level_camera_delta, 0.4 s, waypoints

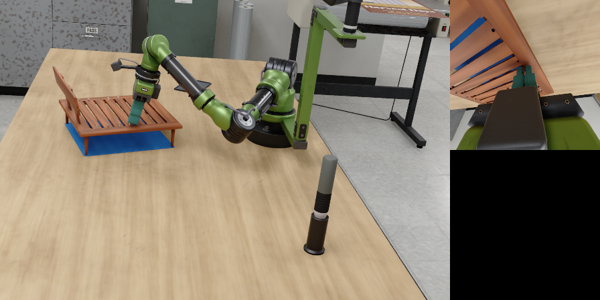R -197 651 1653, -23 97 -2, 12 1 -99, 6. Camera 748, 4 40 92, 100 -10 0

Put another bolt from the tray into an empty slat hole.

R502502500500500500494
